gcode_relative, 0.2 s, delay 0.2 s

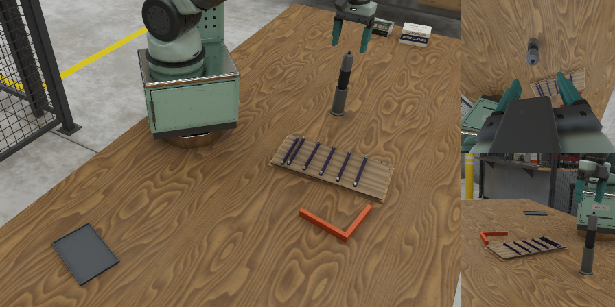R 41 468 258, 6 -3 -100, 75 66 2, 75. Camera 1068 -147 809, -74 19 -65, 24 97 1

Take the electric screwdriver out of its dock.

G91 G1 X-3.1 Y2.8 Z-6.0
